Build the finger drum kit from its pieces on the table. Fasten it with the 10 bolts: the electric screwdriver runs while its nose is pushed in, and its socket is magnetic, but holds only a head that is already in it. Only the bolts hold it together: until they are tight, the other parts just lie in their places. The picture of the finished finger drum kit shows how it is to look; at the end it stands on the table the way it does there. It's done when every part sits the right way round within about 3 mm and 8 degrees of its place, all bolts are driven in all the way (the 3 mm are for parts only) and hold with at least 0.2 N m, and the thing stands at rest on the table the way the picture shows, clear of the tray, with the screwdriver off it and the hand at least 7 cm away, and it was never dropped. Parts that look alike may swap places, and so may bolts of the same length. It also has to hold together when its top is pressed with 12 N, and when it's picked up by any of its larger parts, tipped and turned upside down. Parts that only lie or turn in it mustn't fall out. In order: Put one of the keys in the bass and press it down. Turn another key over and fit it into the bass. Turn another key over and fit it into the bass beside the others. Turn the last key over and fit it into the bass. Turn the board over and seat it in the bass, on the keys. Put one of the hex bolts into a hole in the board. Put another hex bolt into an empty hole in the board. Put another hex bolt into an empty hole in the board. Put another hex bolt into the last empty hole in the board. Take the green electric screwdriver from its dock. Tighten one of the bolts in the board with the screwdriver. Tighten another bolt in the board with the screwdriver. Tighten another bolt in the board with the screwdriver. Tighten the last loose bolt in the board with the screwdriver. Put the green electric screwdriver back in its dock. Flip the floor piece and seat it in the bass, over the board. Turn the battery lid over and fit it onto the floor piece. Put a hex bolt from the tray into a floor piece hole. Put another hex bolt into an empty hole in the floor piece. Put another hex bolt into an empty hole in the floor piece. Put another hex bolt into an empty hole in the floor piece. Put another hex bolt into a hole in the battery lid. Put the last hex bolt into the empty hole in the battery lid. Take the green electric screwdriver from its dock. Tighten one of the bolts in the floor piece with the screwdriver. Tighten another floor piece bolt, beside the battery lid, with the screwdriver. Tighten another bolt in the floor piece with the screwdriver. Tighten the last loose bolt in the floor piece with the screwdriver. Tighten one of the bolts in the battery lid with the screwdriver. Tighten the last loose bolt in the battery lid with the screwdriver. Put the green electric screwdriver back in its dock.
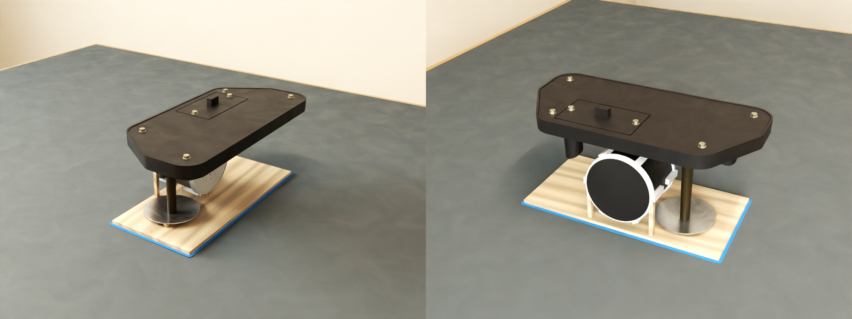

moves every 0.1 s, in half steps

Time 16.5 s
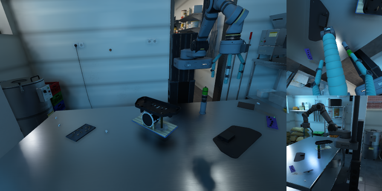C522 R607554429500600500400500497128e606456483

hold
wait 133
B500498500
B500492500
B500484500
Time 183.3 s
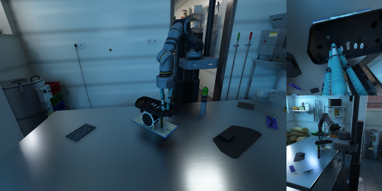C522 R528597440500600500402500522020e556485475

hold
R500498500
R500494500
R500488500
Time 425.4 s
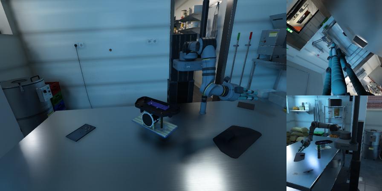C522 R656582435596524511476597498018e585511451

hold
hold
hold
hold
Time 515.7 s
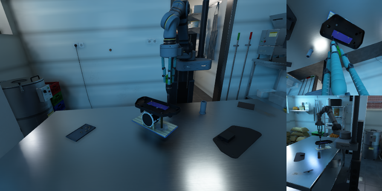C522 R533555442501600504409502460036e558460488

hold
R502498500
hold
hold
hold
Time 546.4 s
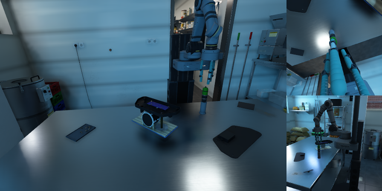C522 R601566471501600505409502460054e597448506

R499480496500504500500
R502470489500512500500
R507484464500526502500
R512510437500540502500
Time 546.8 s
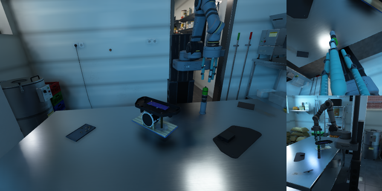C522 R602562465501600504404502473054e598448507

R513534418500552502500
R512544414498560502500
R514548416496566503500
R517552417496570503526
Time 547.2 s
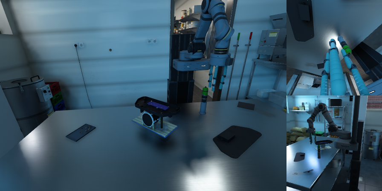C522 R605572447501600505402500519054e602455488

R517554417496574503500
R516554415494576503500
R516552415494576503500
R515554418494576503500
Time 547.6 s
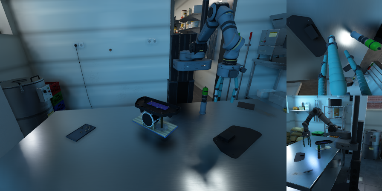C522 R609584429500600504428498570080e606468471

R513556420494574503500
R513560422494570501500
R514562424494564501500
R511562431496558501500
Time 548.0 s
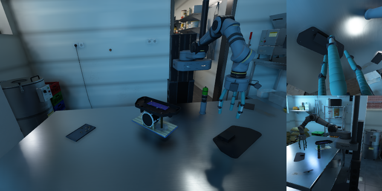C522 R612597413500600503472497596080e609485459

R508562446496546501500
R505560460494536501500
R504550479494522499500
R500538492496510499500
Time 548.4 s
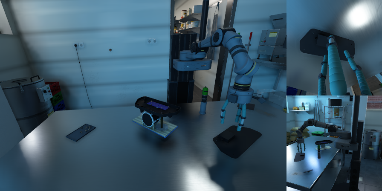C522 R613609406500600501495499600080e610500454

R499520496
R500506498
hold
hold
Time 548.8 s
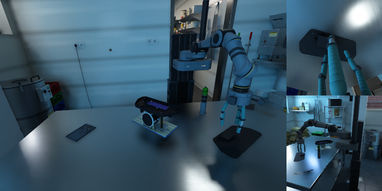C522 R613610406500600500495500600080e610502453

R500500500
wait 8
R500504500500500500503
R502518502500500500503
R502532502500500500497
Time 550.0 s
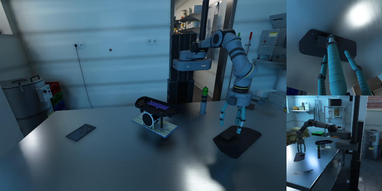C522 R613612406500600500495500600083e610503453

R502542502
R502546502
R502538500
R500528500
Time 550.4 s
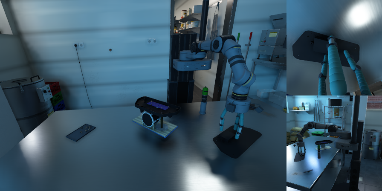C522 R613621406500600501495499600078e610511452

R500514500
hold
hold
hold
hold
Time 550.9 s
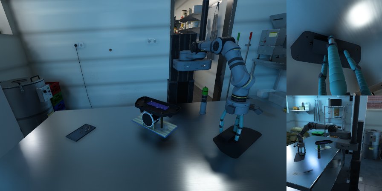C522 R613623406500600500495500600078e610512452

R500500500500502500497
hold
R500500500500500500477
hold
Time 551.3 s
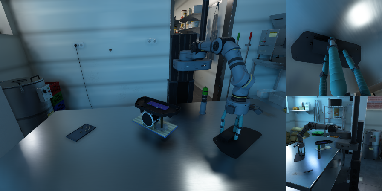C522 R613623406500600500496500600067e610512452

R498498500
hold
hold
hold
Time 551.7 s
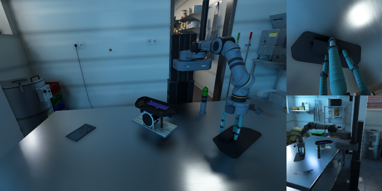C522 R613623406500600500496500600065e610512452

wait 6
R502498500
R502482500
R502460500
R500436500500494500500
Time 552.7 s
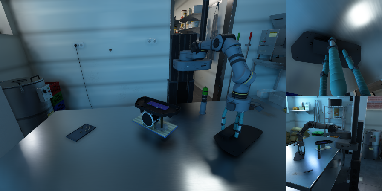C522 R613617406500600500495500600065e610508452

R500418502500486500500
R494408503500480500500
R485404507502474502500
R466406515502472502500
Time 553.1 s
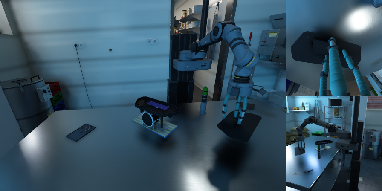C522 R611597407500600500478500598065e609493456

R449414522502472500500
R430432528502470500500
R415450533502468500500
R409468536502466500500
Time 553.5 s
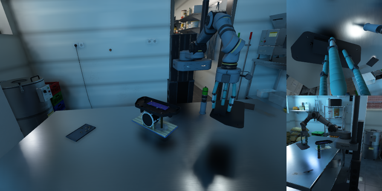C522 R595583414500600500456500590065e600479463

R405480537502466500500
R403490537500466500500
R404496539500464500500
R404500541502464500500
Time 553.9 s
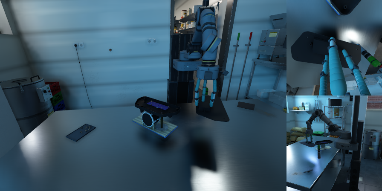C522 R575582422500600500433500574065e586472468

R404500541502464502500
R406500539500464502500
R406500539500464500500
R406500539500464500500
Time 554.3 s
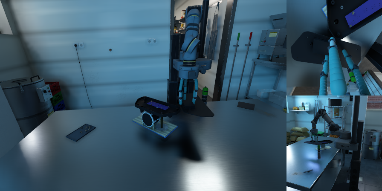C522 R554582431500600500415500552065e572470472

R408500538500466500500
R408500540500466500500
R408498538500466500500
R405500537500468500500
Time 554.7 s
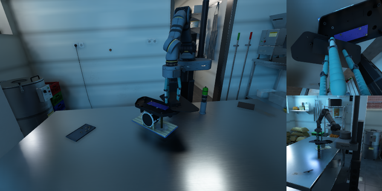C522 R533582439500600500404500528065e558470478

R405502537500470502500
R406500539500470502500
R408498538500472500500
R412502538500474500500
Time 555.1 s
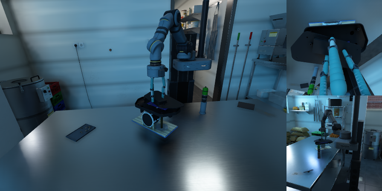C522 R513582447500600500400500506065e544472483

R419504532500478500500
R432506527500484502500
R447508522500488502500
R466510515500492502500
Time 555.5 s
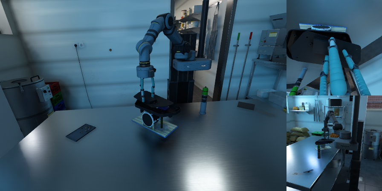C522 R499584453500600500400500494065e533475487

R483512505
R494510501500500500500
hold
hold
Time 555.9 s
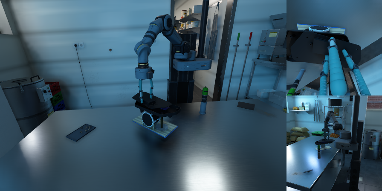C522 R497586453499600500400499493065e531477487

hold
hold
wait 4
R500502500
R502506500
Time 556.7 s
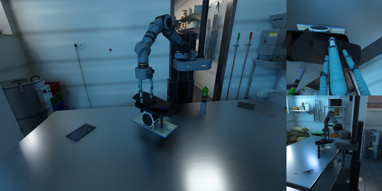C522 R497586454499600500400499493065e531477487

R502508502
R502508502
R500508500
R500510500
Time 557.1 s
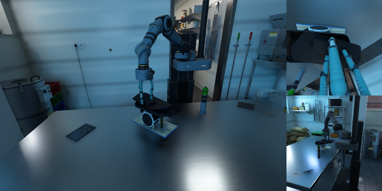C522 R498588454499600500400499493065e531478487

R500510500
R502508500
R502508500
R500508502
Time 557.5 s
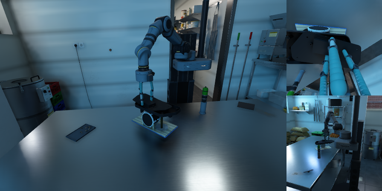C522 R498590453500600500400500493065e530479486

R500498500
hold
hold
hold
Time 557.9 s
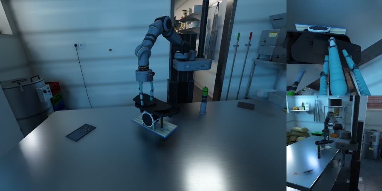C522 R498590453499600500400499493065e531479486

hold
hold
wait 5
R500500502500500500514
R500500502500498500512
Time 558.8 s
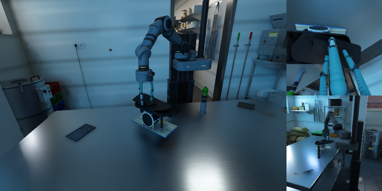C522 R498590454499600500400499493070e531479486

hold
hold
R500492498
R500476500
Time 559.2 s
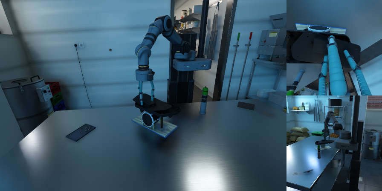C522 R498588453499600500400499492077e531478487

R500460500
R500452502
R500462500
R500482500
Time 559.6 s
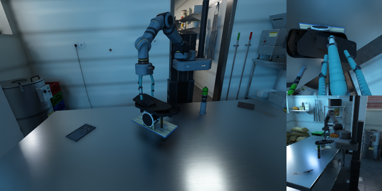C522 R498580454499600500400499492077e533474489

hold
hold
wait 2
B500496500
B499486500
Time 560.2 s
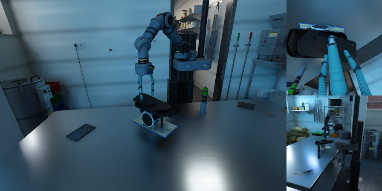C522 R497579454499600500400499492077e532474489

B499472500
B500460500
B500450499
B499443499
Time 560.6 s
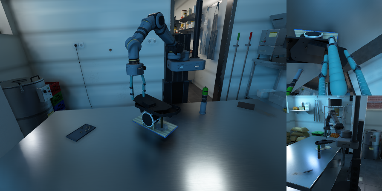C522 R481580453499600500400499493077e516474489

B499439500
B500438500
B500440500
B499444499
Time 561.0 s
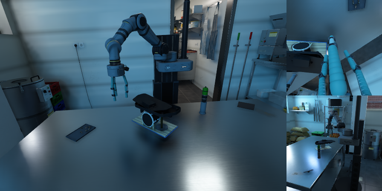C522 R454580453499600500400499493077e489474488

B499451499
B500460500
B500472500
B500485500
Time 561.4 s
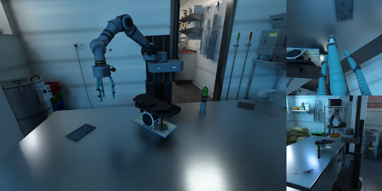C522 R435580452500600500400500493077e471474488

hold
hold
hold
hold
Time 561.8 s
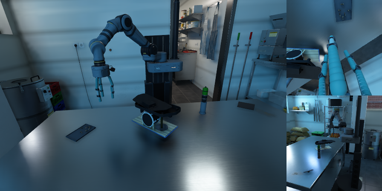C522 R435579452499600500400499493077e470474488

hold
hold
hold
hold
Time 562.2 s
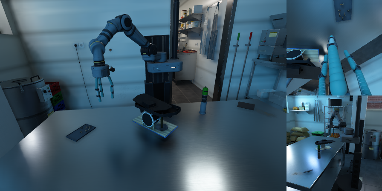C522 R435580452499600500400499493077e470474488

hold
hold
hold
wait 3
R500484502
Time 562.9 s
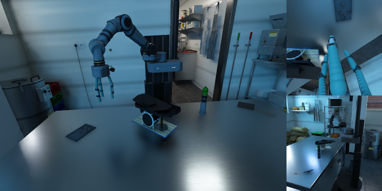C522 R434580452499600500400499493077e470474488

R505468505500500500460
R521470524490508492460
R542486547478518482460
R553500561466528472464
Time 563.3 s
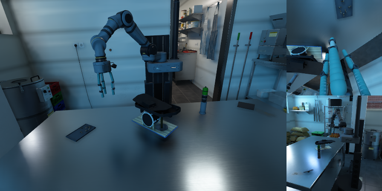C522 R439575457505600492400505499059e471466496

R559512564460534463500
R557518564459538455500
R555520561460536451500
R549520556461534448500
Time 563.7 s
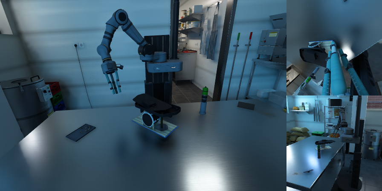C522 R452578471527587459409537519032e461464514

R549520554465532446500
R549520552466528441500
R549520552466526439500
R549520556468522439500
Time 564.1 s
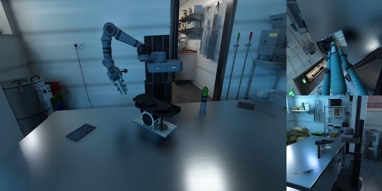C522 R463582482546557432438576521032e437482534

R552520557472518438500
R556522558474514438500
R558526558474508438500
R552530549480504449500
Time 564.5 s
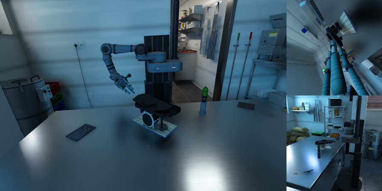C522 R474587495555515418482598506032e424518557

R550534537486502462500
R539532513494500481500
R527530491
R514520487
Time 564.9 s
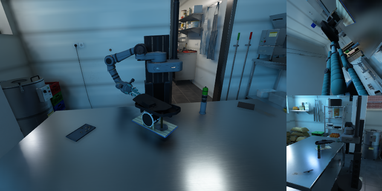C522 R483594499556499417501600499032e426538563

R503508493
hold
R500500500500500500500
hold
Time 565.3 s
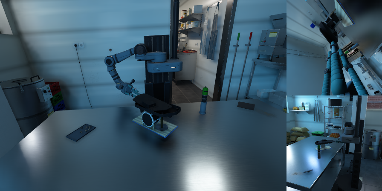C522 R483595498556500417500600500032e427538563

R500500500
R500500500
R507500493
R513500481
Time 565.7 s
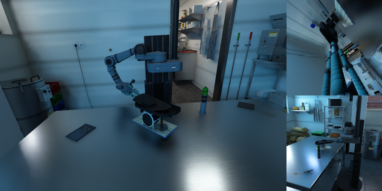C522 R484595498556500417500600500032e427539562

R516500477
R513500481
R508498490
hold
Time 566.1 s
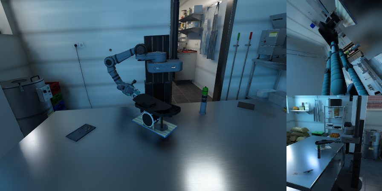C522 R486595494556500417500600500032e427539558

R500500500
hold
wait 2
R501500496
R505500493
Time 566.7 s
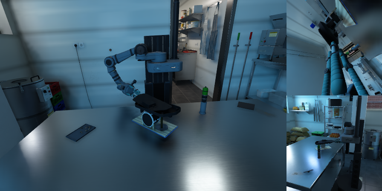C522 R487595493556500417500600500032e427539558

R508500490
R506500491
R506500491
R506500491
